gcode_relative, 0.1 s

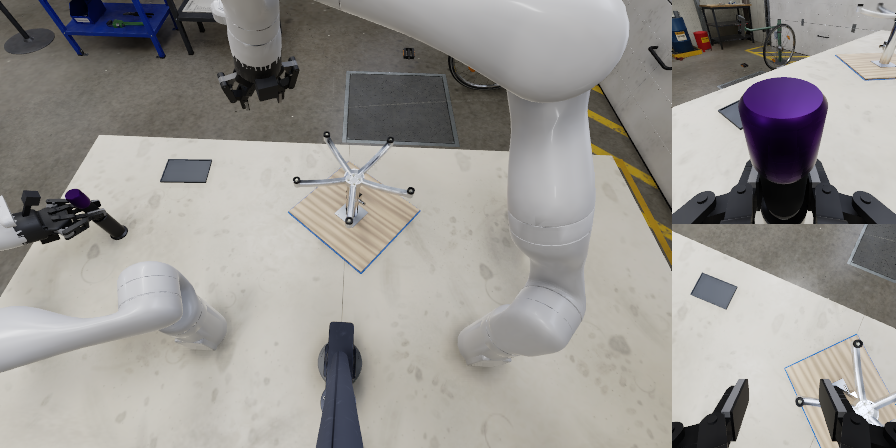R 421 176 1169, 36 19 -91, 43 -90 -1, 58. L 319 663 883, 66 -65 -37, -71 -71 0, 30. Camera -93 4 1570, 51 3 -86, 6 -100 0

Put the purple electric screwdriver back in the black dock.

T2 G91 G1 X-0.2 Y-0.4 Z-0.2 A0.0 B0.0 C0.0 S58.4
